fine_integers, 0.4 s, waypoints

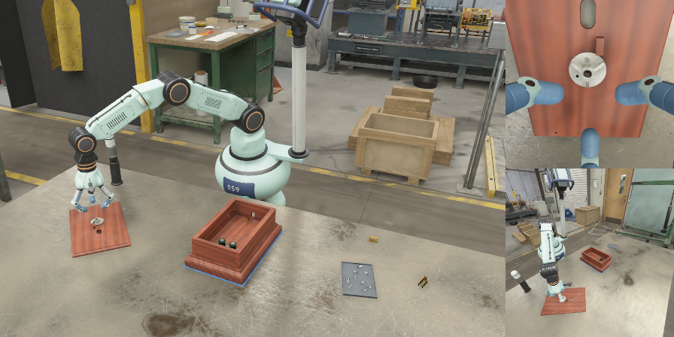R 534 -322 68, -1 0 -100, 27 -96 0, 50, tips 0 -34 135, 29 17 134, -28 16 134. Base. Camera 1560 698 907, -82 -34 -45, -39 92 2
53362,-32195,6777,-31120,-4243,152,5033,0,-3377,13490,2867,1652,13389,-2816,1649,13382,0,0,0

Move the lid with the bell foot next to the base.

54068,-31174,5299,-31139,-4120,148,5027,0,-3357,13467,2881,1620,13388,-2885,1630,13370,-2,33,0
